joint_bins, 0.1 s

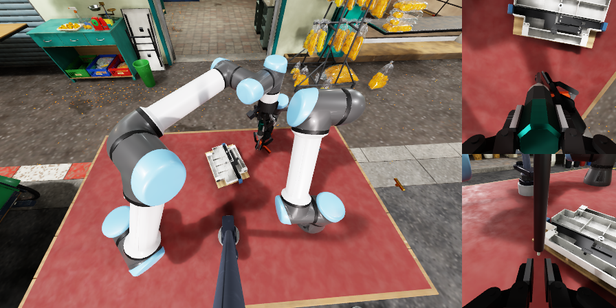R joints -3 32 94 61 66 11, 459 -209 107, -80 46 -38, 50 86 0, 12. L joints 48 30 56 86 90 -14, 434 -190 315, -1 -1 -100, 88 47 -1, 33. Camera -89 -5 852, 56 -4 -83, -6 -100 0

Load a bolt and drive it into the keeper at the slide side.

127 129 126 127 129 128 36 129 125 131 128 128 129 1
